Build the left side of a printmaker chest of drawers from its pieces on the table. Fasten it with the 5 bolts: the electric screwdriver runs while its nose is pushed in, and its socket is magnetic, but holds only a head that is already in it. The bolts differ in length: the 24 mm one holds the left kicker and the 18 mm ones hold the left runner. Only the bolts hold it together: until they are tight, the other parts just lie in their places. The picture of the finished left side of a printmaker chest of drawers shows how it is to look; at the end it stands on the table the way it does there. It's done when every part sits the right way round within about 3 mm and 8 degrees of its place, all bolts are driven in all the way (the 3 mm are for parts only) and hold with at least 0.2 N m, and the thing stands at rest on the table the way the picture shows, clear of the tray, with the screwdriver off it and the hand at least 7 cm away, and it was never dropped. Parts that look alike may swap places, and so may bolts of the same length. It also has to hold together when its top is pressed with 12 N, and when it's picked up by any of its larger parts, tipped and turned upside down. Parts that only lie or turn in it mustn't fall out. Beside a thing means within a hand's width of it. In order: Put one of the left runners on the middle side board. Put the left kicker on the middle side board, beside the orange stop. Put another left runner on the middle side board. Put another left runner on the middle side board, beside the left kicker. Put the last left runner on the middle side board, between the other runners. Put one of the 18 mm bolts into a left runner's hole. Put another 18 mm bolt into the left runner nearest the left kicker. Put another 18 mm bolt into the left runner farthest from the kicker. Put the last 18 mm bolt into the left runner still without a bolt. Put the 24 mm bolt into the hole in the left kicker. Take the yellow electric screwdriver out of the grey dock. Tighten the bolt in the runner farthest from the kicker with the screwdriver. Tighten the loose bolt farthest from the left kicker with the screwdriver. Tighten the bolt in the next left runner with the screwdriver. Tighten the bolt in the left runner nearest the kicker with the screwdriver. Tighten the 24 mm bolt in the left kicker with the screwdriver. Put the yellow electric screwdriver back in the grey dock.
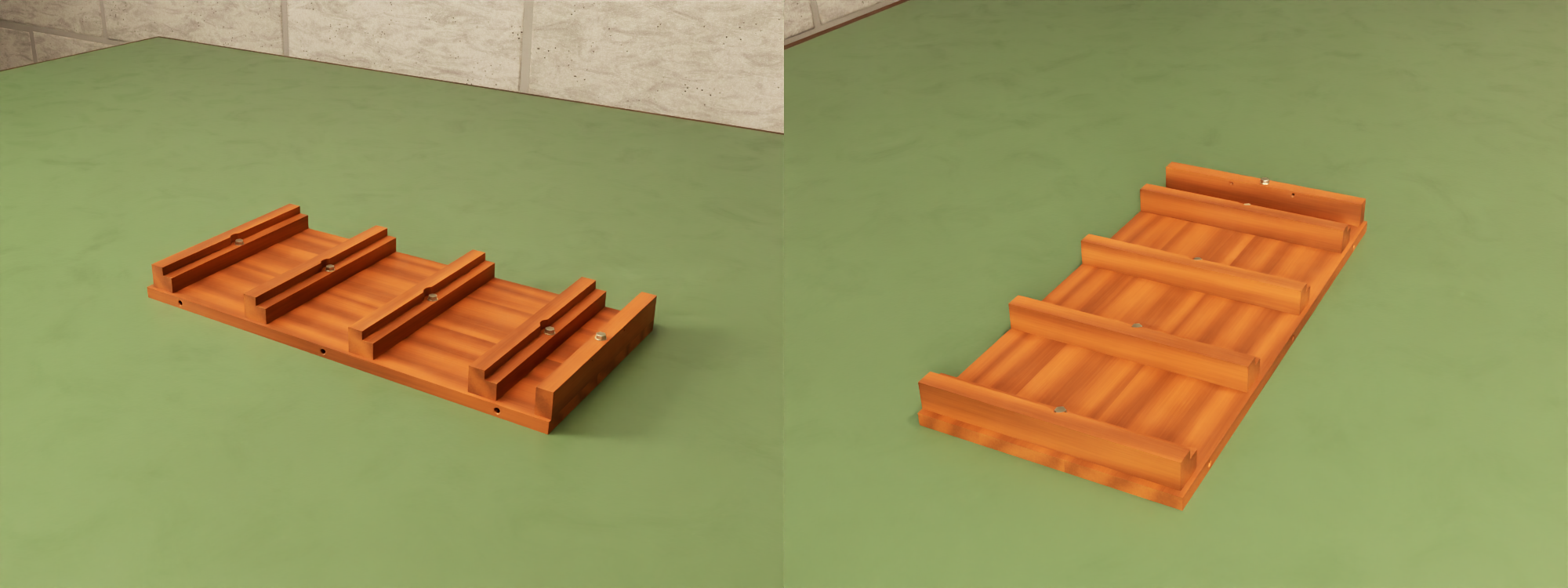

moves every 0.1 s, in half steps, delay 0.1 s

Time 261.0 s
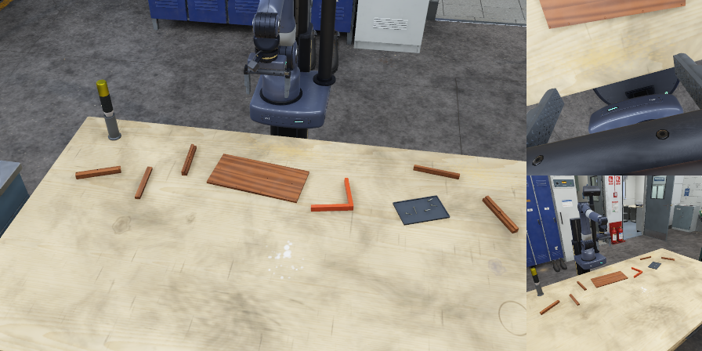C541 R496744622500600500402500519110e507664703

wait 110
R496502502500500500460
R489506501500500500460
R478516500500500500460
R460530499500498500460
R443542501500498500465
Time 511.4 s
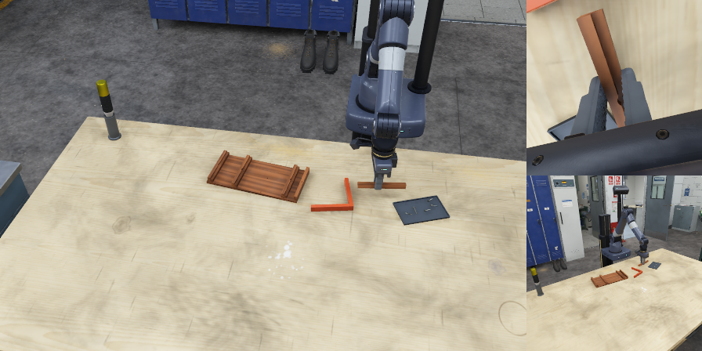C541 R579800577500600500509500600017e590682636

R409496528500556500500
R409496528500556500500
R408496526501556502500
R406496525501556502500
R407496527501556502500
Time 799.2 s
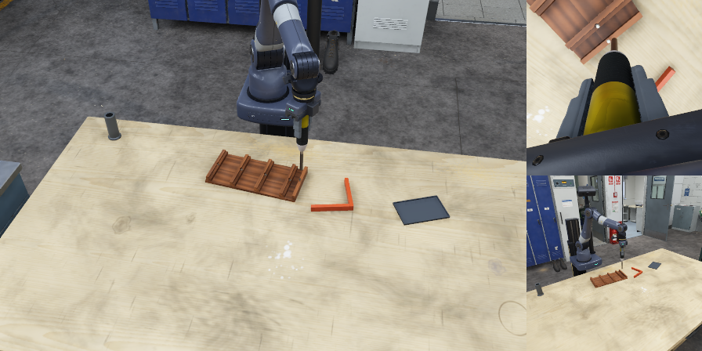C541 R522759592500600501565500576035e504674670

R494494496
hold
hold
hold
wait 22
R499500503
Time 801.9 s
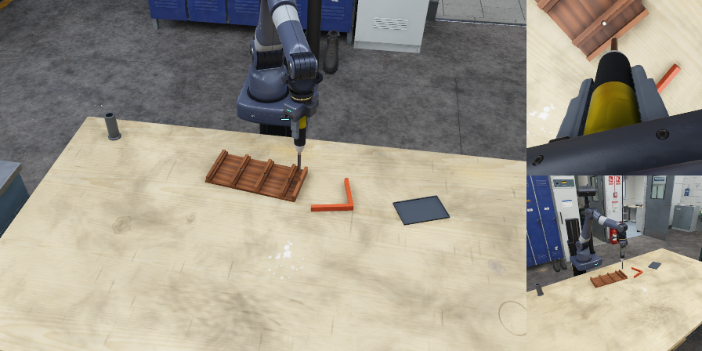C541 R520758590499600500565500576035e504674669

R500506500
R500508500
R500508500
R501506502
R501508502
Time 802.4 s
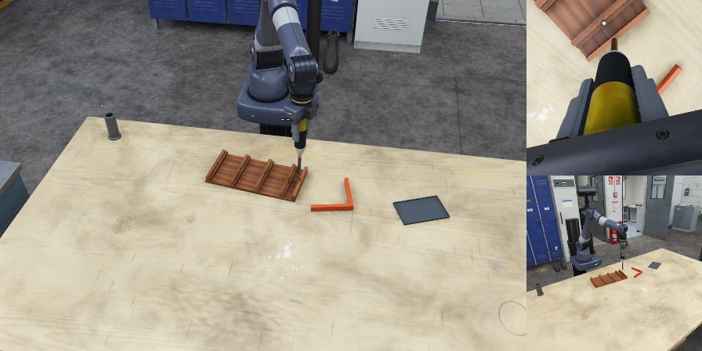C541 R521760590499600500565500576035e504675668

R500508500
R500508500
R500506500
R500506500
R500506500
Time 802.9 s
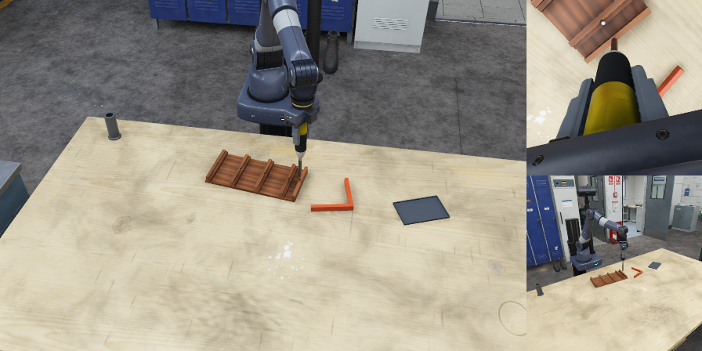C541 R521763589499600500565500576035e505675667

R501506502
R499504503
R498502501
R498502501
hold
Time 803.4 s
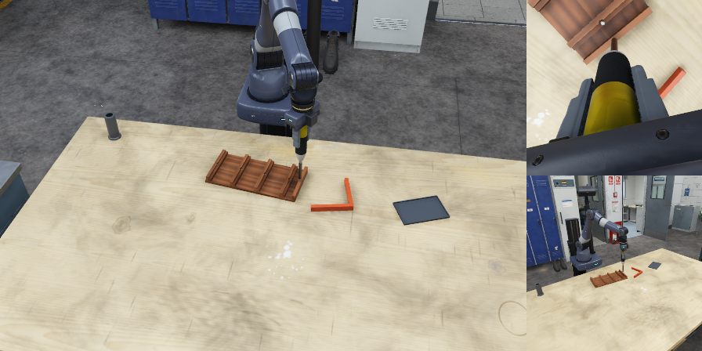C541 R521766589499600500565500576035e505676666

R499498503
R499498503
hold
R499500503
R499502503
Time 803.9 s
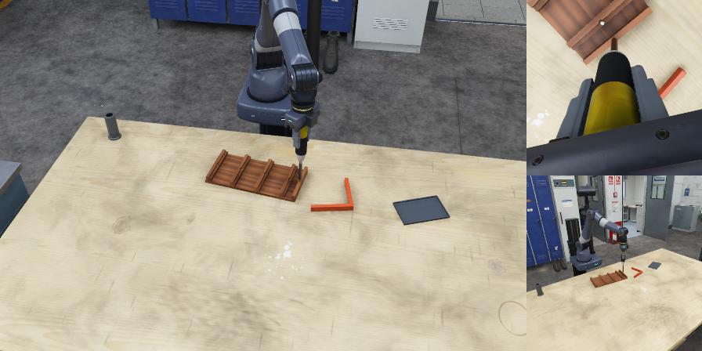C541 R521766589500600500565500576035e505676665

R499504503
R499506503
hold
R499504503
hold
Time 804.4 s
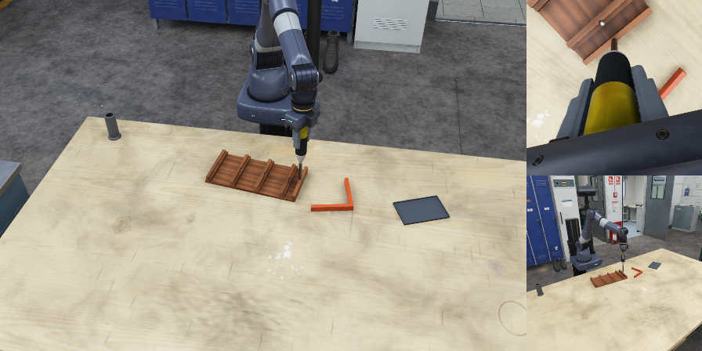C541 R521767589499600500565500576035e505676665

R499506503
hold
hold
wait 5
R498504501
hold
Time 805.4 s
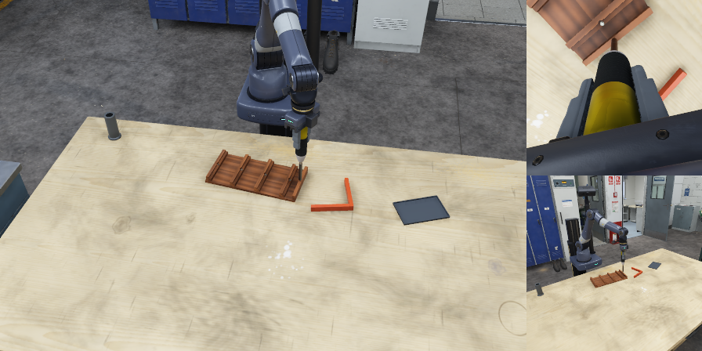C541 R521767589499600500565500576035e505676665

hold
hold
hold
R499504503
hold
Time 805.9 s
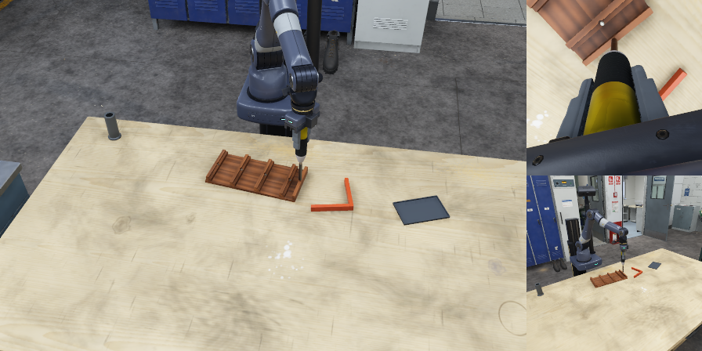C541 R521767589499600500565500576035e505676665

hold
hold
hold
R498504501
hold
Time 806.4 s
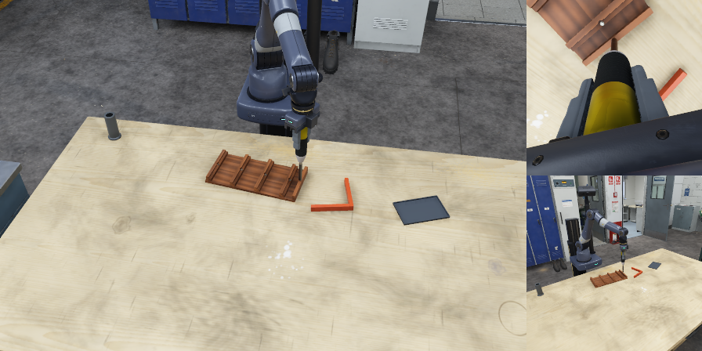C541 R521767589499600500565500576035e505676665

hold
R499504503
hold
hold
hold
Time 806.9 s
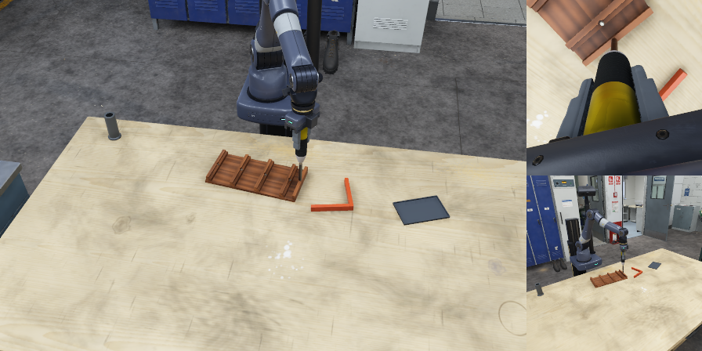C541 R521768589499600500565500576035e505676665

R498504501
hold
hold
R499504503
hold
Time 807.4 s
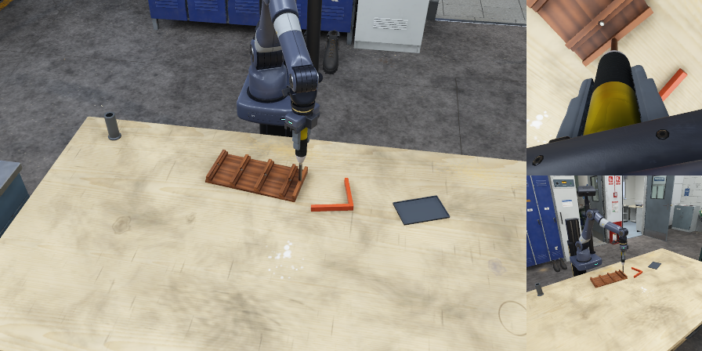C541 R521768589499600500565500576035e505676665

R499504503
hold
hold
R498506501
hold
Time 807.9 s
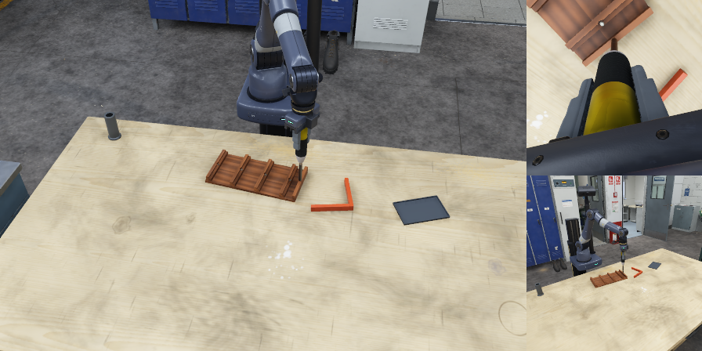C541 R521768589499600500565500576035e505676665

hold
hold
hold
hold
hold
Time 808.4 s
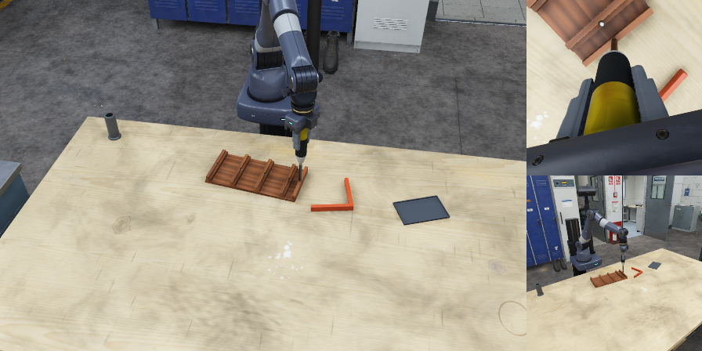C541 R521768589499600500565500576035e505676665

hold
R499506503
hold
hold
hold
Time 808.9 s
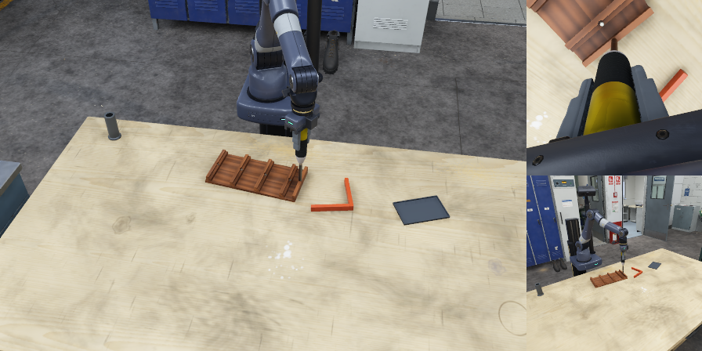C541 R521768589499600500565500576035e505676665

hold
hold
hold
hold
R498506501
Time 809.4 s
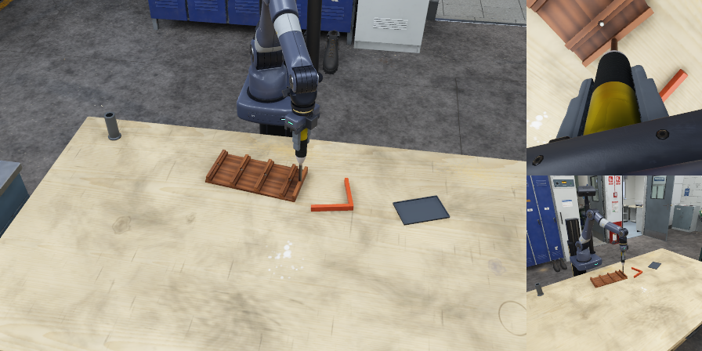C541 R521768589499600500565500576035e505676665

hold
hold
hold
hold
hold
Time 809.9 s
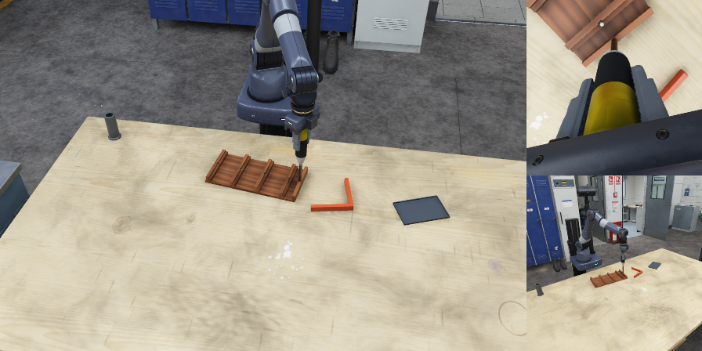C541 R521769589499600500565500576035e505676665

hold
R499506503
hold
hold
hold
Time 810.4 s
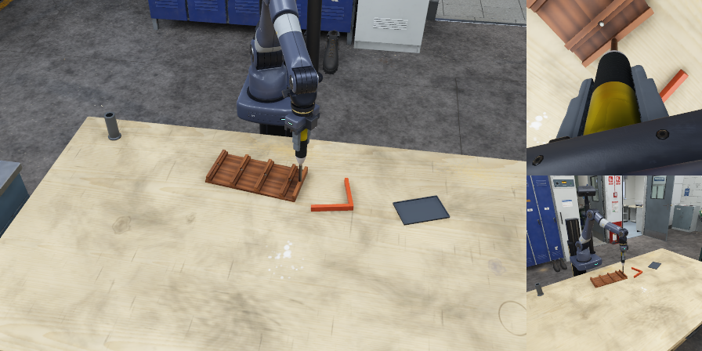C541 R521769589499600500565500576035e505676665

hold
hold
hold
hold
hold
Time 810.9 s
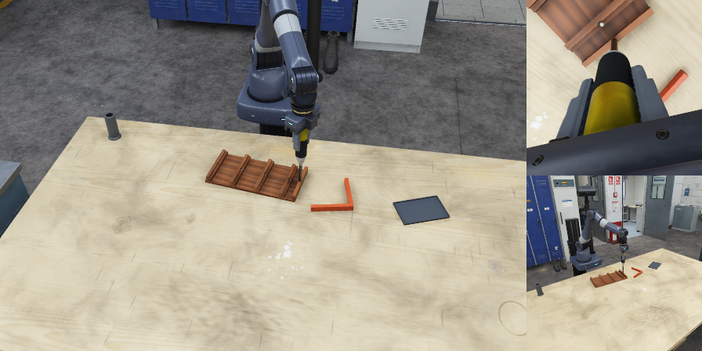C541 R521769589499600500565500576035e505676665

hold
hold
hold
hold
hold
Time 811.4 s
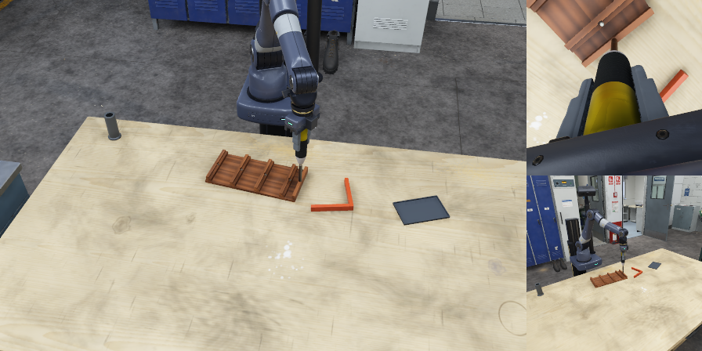C541 R521769589499600500565500576035e505676665

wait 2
R495500503498500496500
R488496503498500492500
R475496508496500482500
R464500513492500473500
R457502516489502468500
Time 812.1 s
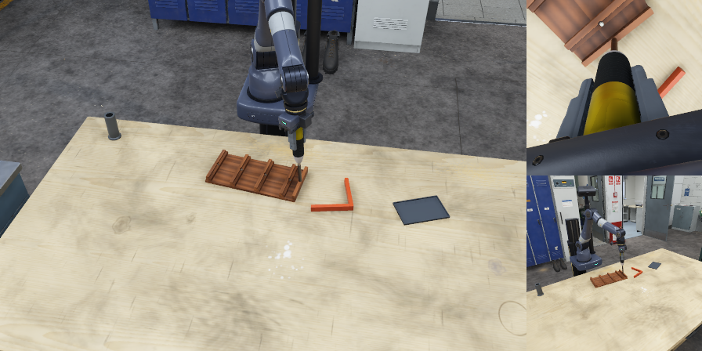C541 R519768590506600499565497576035e502675667

R457504516490502469500
R462506514492500473500
R467506514491500477500
R474504510495500485500
R481502507497500490500
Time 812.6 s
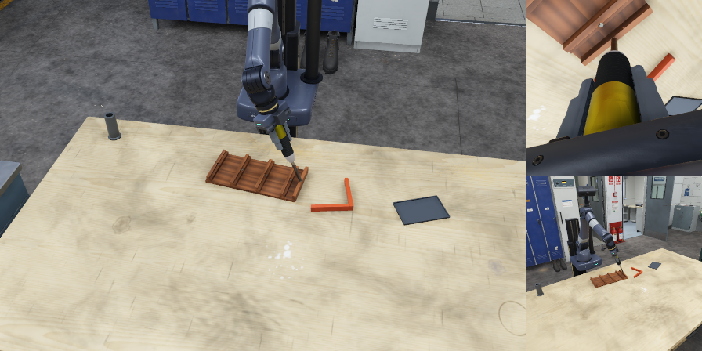C541 R508771594536592488562485577035e493672672

R491500504498500496500
R497496504
R501490502500500500500
R500488500499500498500
R498490501
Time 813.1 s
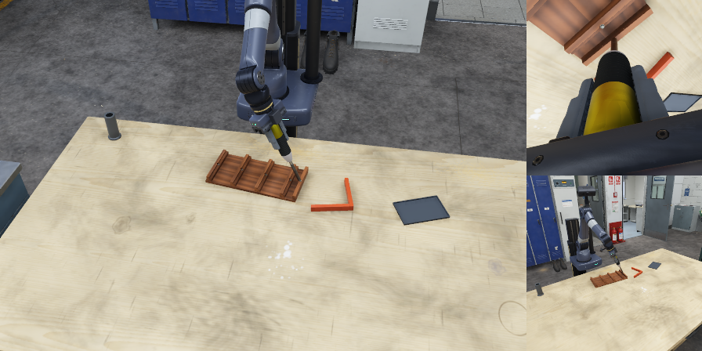C541 R507770594539591487562484577035e491672673

hold
hold
R499496503
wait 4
R498496501499500498500
hold
hold
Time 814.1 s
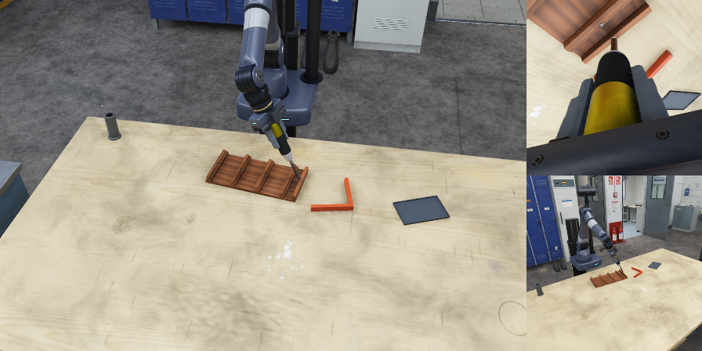C541 R506770594540591487562484577035e491672673

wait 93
R499490503
R497482504
R486472507501498502500
R467466514499494503500
R441468526500488504500
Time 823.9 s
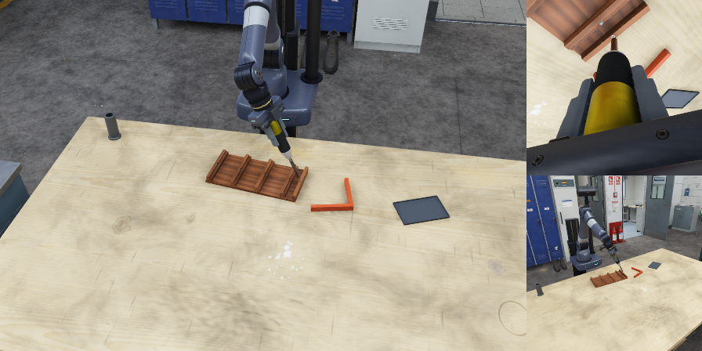C541 R505767594539591488561484577035e491671675

R421474538503484505500
R407478542503482505500
R404480544502482508500
R403482542500482509500
R403482542500480509500
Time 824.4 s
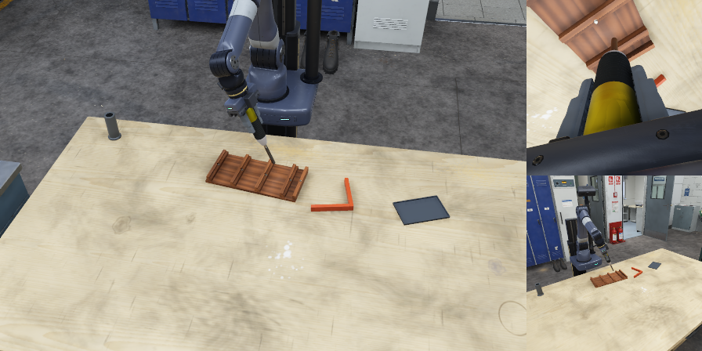C541 R484760604536593494551486585035e486669680

R401484543502480508500
R401484543502480508500
R404484544502482508500
R404482544500482509500
R404482541500480509500
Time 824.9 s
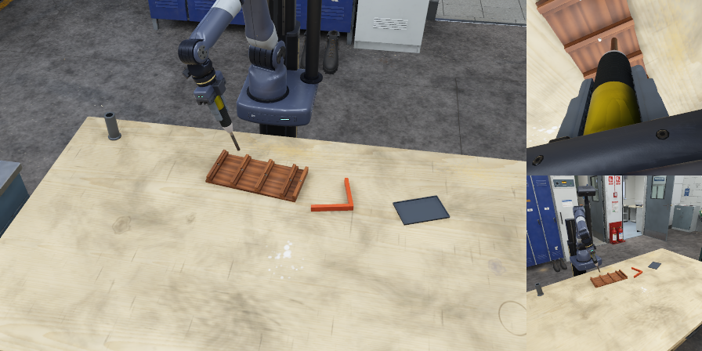C541 R458756615529596500536489593035e480669683

R404484541500480509500
R404486541499480507500
R403486542499480507500
R403486542500482509500
R401484543498482510500
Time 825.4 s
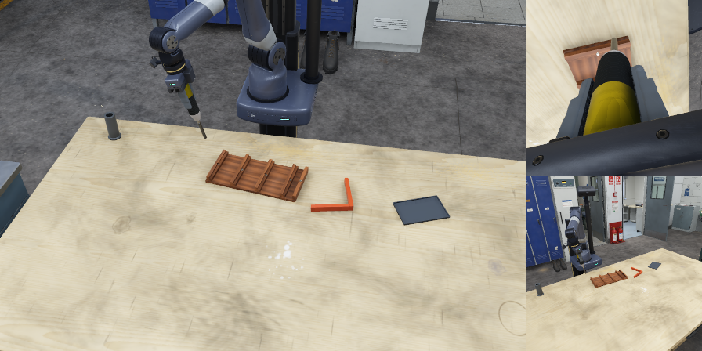C541 R432752626522598504519492598035e473670684

R403482542497480508500
R405484543497480508500
R405484543497480508500
R404484544497480508500
R404482544497480508500
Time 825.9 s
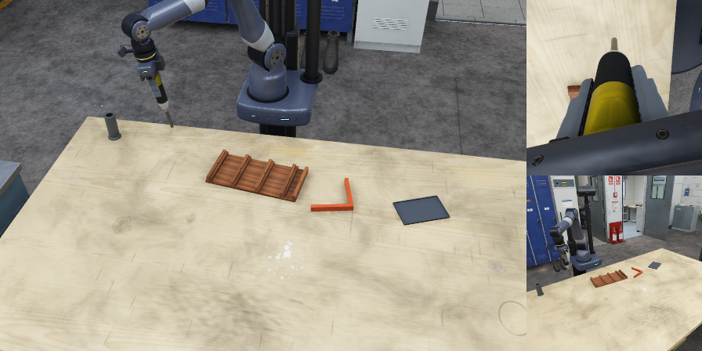C541 R406748637514599504502495600035e463673685

R407482542497482508500
R406482540497480508500
R406484540497480508500
R408484540497482508500
R408482540495482507500
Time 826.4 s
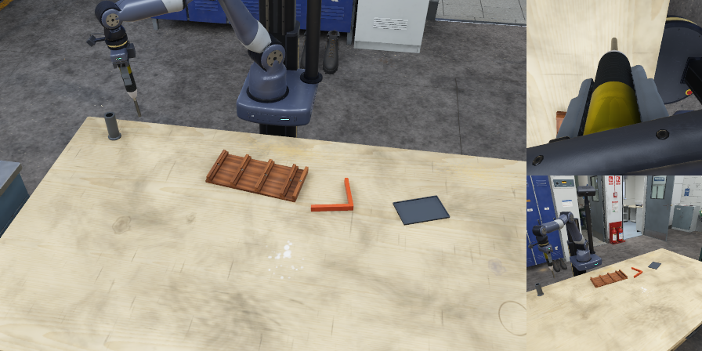C541 R380744649506600503484498599035e450679686

R411484536495482507500
R419492534496482506500
R438506528498486505500
R461520521497492504500
R483520510
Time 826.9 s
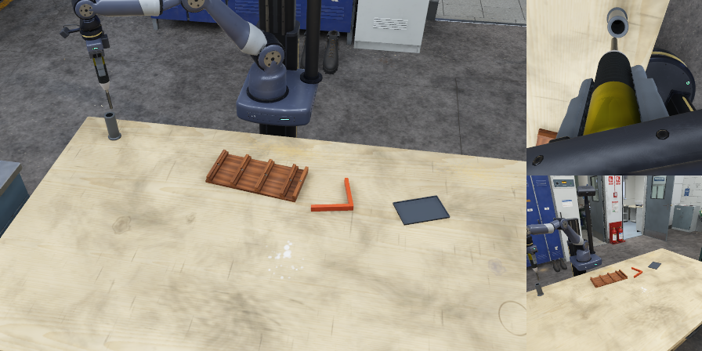C541 R357743658501600500468500595035e436690688

R498516505
R504506500501500502500
hold
hold
hold
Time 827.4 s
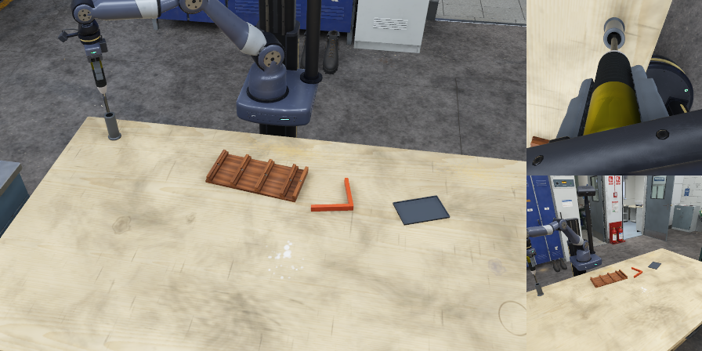C541 R355747659499600500467500594035e435691688

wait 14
R503502501
R502510499
R502516499
R503520501
R503524501
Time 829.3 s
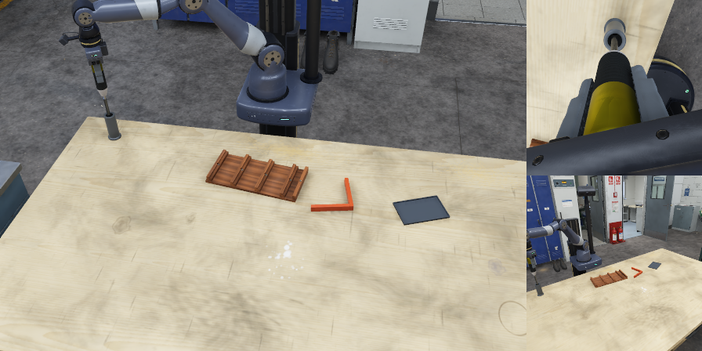C541 R355750659500600500467500594035e434691688

R501528502
R503536501
R503544501
R503548501
R503548501
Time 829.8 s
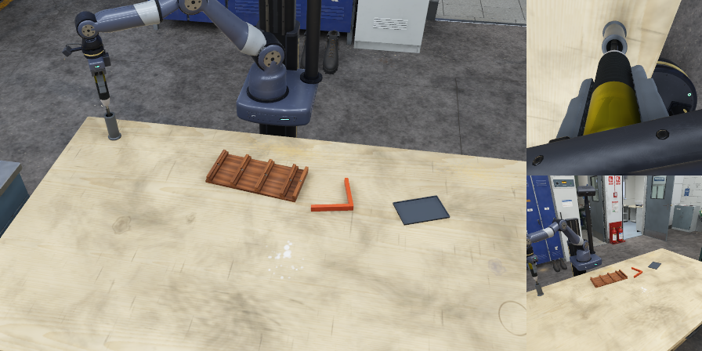C541 R355761659499600500467500594035e434691688

R503542501
R503536501
R503526501
R503516501
R503506501
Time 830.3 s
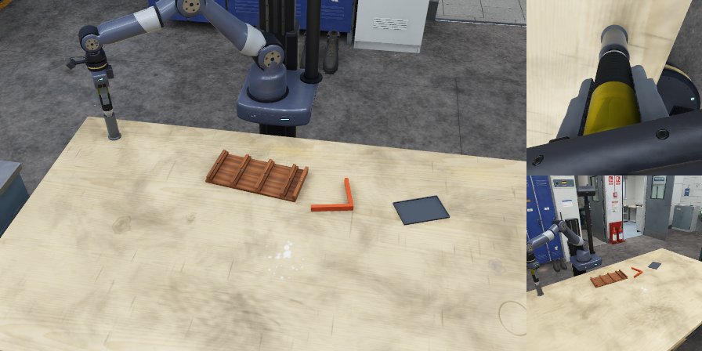C541 R355772659499600500467500594035e432693687

hold
hold
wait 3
R501498502500500500517
hold
hold
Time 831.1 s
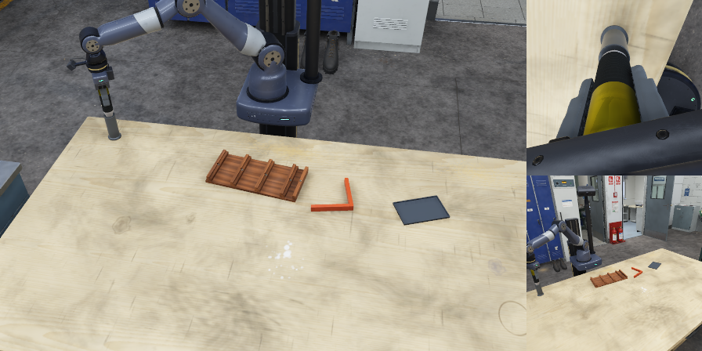C541 R355773659499600500467500594038e432693687

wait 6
R502498499
hold
hold
hold
R503494501
R503488501
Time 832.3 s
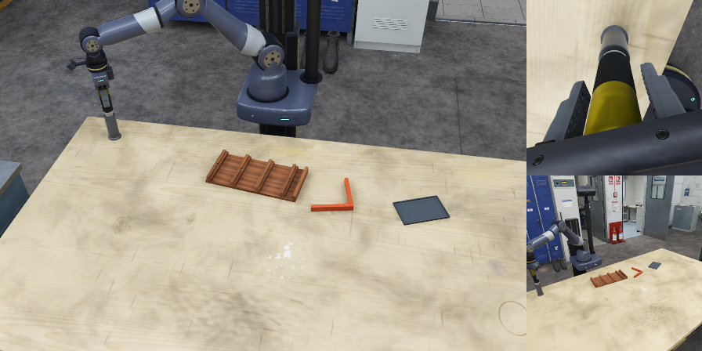C541 R355773659500600500467500594052e432693687

R501472502
R500454500
R502436499
R503420501
R504418503
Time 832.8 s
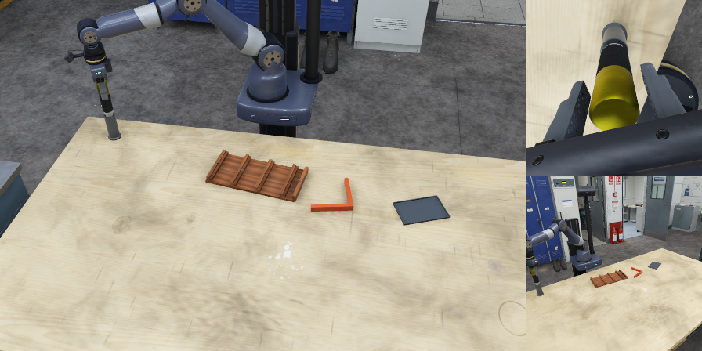C541 R355764659500600500467500594052e434692688

R502430504
R501450502
R502468499
R502482499
hold
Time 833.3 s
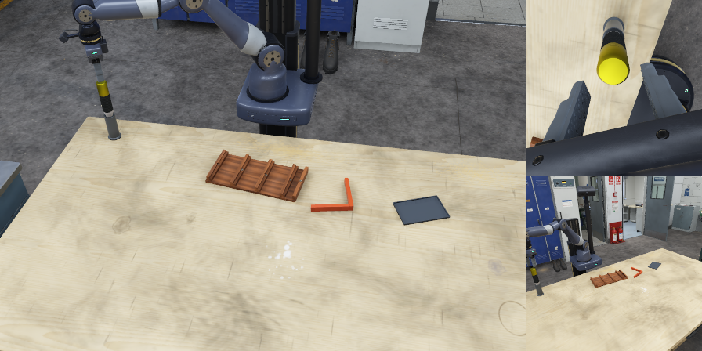C541 R355747660499600500467500594052e435690688

hold
hold
hold
hold
hold
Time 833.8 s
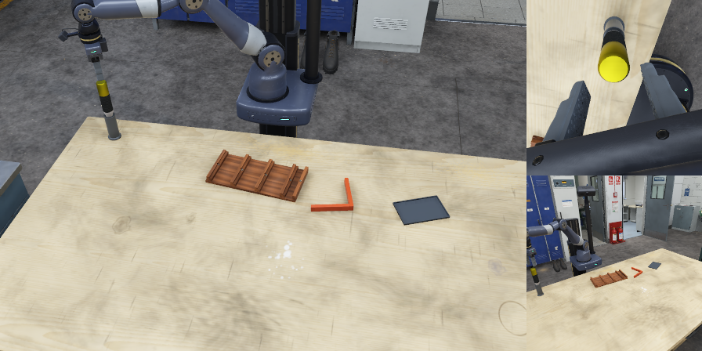C541 R355747660500600500467500594052e435690688

hold
hold
hold
hold
hold
